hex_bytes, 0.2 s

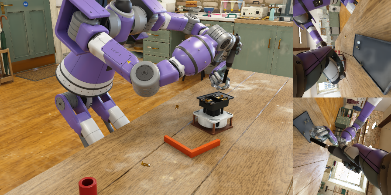R 386 254 1154, 88 41 23, -22 -6 97, 0, tips 65 96 79, 21 36 80, 5 32 72, -11 30 66. L 339 429 1220, 25 60 -76, 93 7 36, 0, tips 18 -40 107, 19 -52 108, 7 -45 63, -10 -43 56. Base. Camera 1254, 0 36 93, 100 0 0

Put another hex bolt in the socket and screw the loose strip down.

800800800800800800FFF8008008008008008008008008008008008007EE7E48128C36EF874FFC800800800800800800800800800800800800800800800
